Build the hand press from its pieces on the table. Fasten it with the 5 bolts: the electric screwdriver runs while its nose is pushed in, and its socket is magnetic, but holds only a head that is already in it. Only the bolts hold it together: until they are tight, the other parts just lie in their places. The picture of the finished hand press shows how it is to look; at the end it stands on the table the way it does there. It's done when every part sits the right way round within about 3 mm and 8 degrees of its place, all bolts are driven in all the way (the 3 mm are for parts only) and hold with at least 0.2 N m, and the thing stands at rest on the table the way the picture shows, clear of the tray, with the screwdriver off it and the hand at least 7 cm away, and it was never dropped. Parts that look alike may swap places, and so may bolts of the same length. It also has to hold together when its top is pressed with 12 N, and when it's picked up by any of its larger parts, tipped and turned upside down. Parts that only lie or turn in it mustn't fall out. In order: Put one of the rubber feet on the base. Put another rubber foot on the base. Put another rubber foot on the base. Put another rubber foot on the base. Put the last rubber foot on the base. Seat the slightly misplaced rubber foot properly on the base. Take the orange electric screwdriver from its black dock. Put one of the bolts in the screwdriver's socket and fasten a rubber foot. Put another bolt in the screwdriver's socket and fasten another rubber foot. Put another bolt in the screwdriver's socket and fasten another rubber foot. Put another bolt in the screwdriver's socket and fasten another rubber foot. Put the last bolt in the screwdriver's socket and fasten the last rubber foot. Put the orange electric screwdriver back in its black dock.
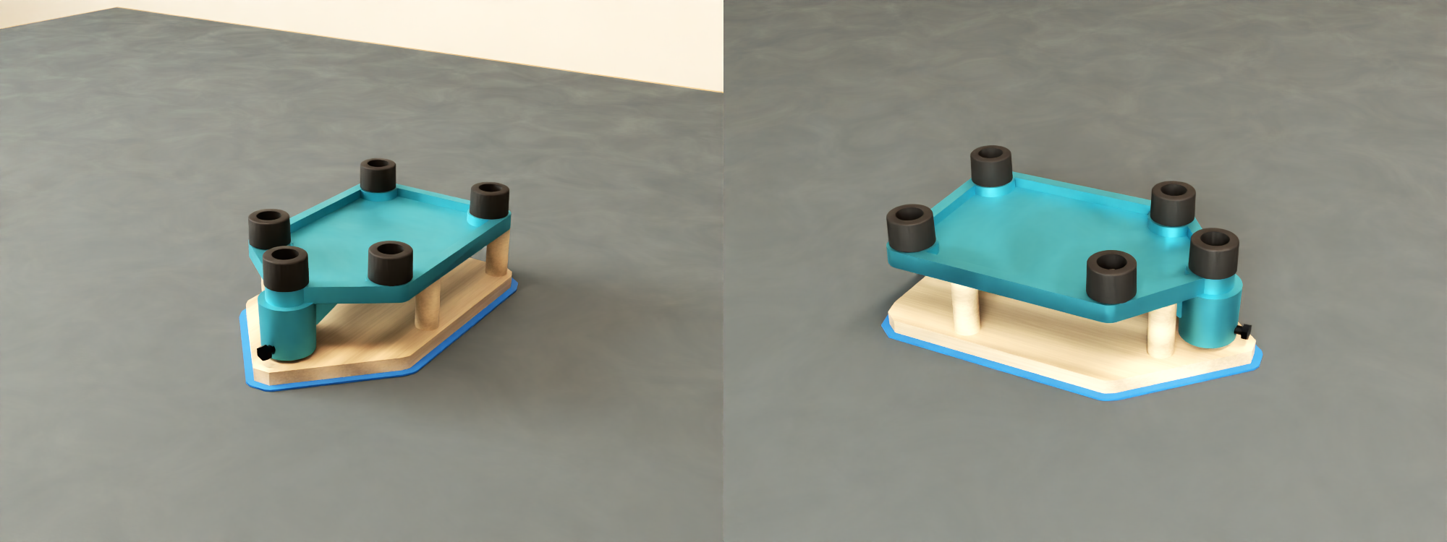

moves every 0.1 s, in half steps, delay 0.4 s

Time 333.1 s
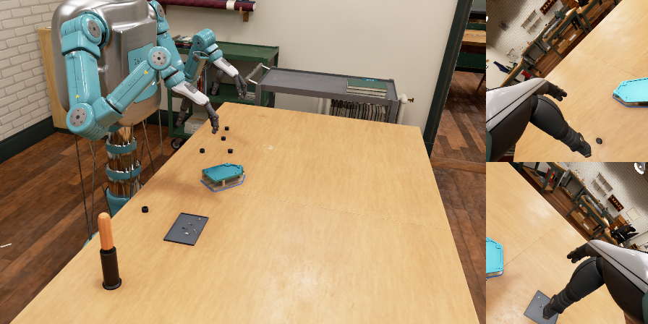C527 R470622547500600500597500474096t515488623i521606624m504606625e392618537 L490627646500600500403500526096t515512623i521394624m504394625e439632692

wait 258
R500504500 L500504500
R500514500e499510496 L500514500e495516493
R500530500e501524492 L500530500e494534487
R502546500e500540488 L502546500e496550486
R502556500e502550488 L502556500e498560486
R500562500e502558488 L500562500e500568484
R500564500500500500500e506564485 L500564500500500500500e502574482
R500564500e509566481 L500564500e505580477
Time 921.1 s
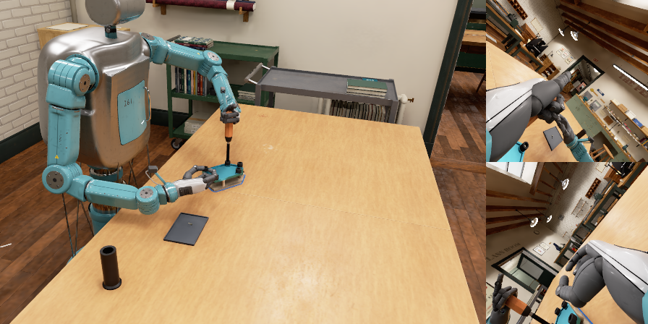C527 R478662555542481589591499457005t518533606i518561608m506543574e367665537 L482635600436490424424505564000t564405580i523463561m505465558e467615710

hold
hold
L502510500
hold
hold
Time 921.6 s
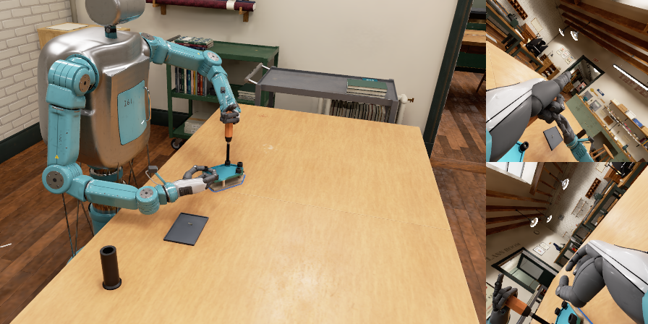C527 R478662555542481589591499457005t518533606i518561608m506543574e367665537 L482636600436490424424505564000t564405580i523463561m505465558e467615710

hold
hold
hold
hold
hold
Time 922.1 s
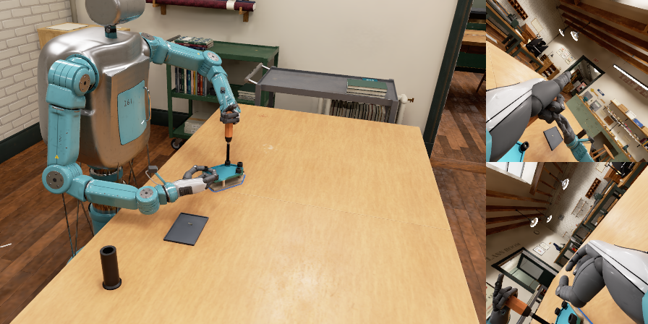C527 R478662555542481589591499457005t518533606i518561608m506543574e367665537 L482636600436490424423505564000t564405580i523463562m505465558e467615710

hold
hold
hold
hold
hold
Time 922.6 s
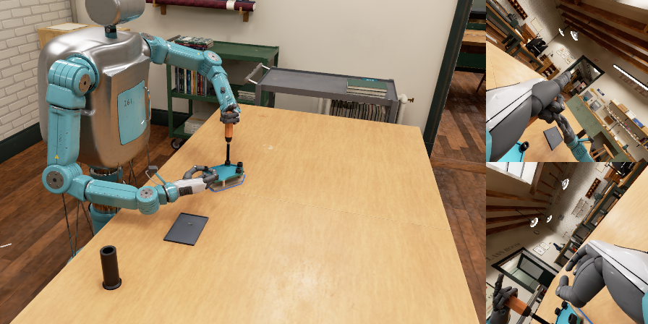C527 R478662555542481589590499457005t518533606i518561608m506543574e367665537 L482636600436490424424505564000t564405580i523463562m505465558e467615710

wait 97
Rt500498500i500502500
R497504496494500503500 L500504502
R495508491489502508500 L500498500
R492512483482502513500 L502490500
R489516479478502515500 L502482500
R489518475472504518500 L500470502
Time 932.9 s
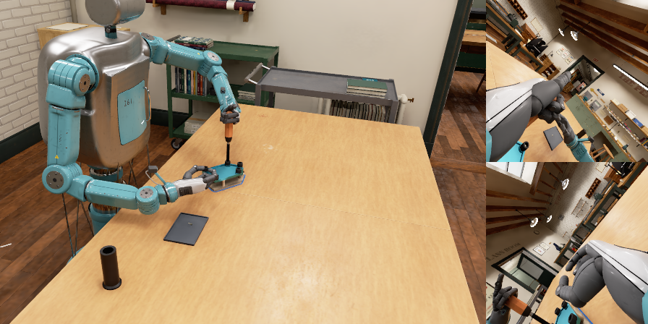C527 R478662555542481589590499457006t518532606i518562608m506543574e366665536 L482636600436490424424505564000t564405580i523463562m505465558e467615710

R487520476470504520500 L500458500
R484520474468504520500e483442403 L497450494
R484522474468504520500 L496444484500498500500
R487520476470504518500e505420400 L490444471500496500500
R487516480474502516500 L484446458502494500500
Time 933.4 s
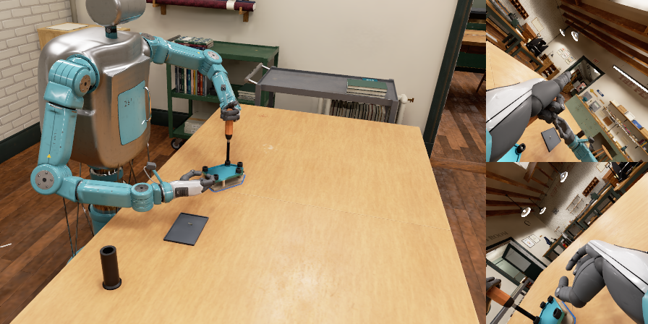C527 R475666550545504589589502455007t518531606i518563608m506543574e360658521 L482631600436489424423504564000t564405580i522463561m505465558e467612712

R488514484476502515500 L479446448502492500500
R487516480474502518500e484508512 L478440440502492500500
R487520476470504520500 L475434437502490500500
R487520478466506521500 L473430433504490499500
R489516481468506520500 L472432431504490499500
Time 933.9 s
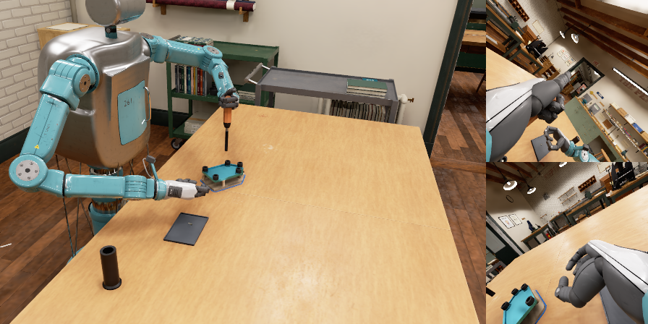C527 R472672544545532584587504452007t518531606i518563608m506543574e360643502 L480618594438489423422504562000t564405580i522463561m505465558e468609711

R492512485470508520500 L473430433502490500500
R494508487474514520500 L475434437502490500500
R492506489482522519500 L478442444502492500500
R492504489488530518500 L484452456502492500500
R492504489490532517500 L487466467
